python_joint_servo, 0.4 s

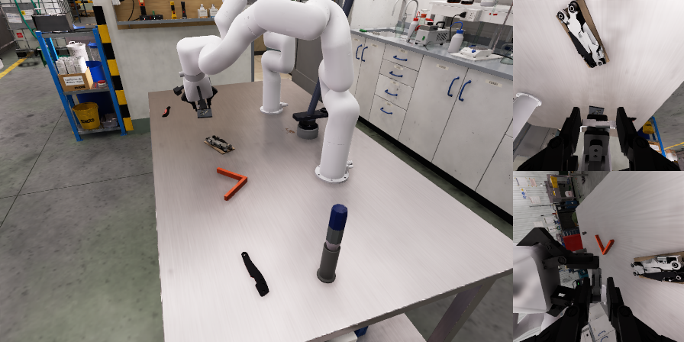R joints 30 4 -22 136 82 67 140, 471 -84 192, 5 91 -41, -13 -40 -91, 22. L joints 16 15 19 109 24 53 -71, 477 -40 197, -14 -40 -91, 99 -4 -13, 47. Camera 621 1123 645, -26 -79 -56, -95 31 0
right.servo_j([0.518, 0.074, -0.391, 2.379, 1.434, 1.161, 2.442])
right.gripper.move(0.022)
left.servo_j([0.282, 0.258, 0.330, 1.896, 0.426, 0.928, -1.231])
left.gripper.move(0.047)

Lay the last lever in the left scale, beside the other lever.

right.servo_j([0.511, 0.063, -0.398, 2.380, 1.418, 1.168, 2.449])
left.gripper.move(0.036)
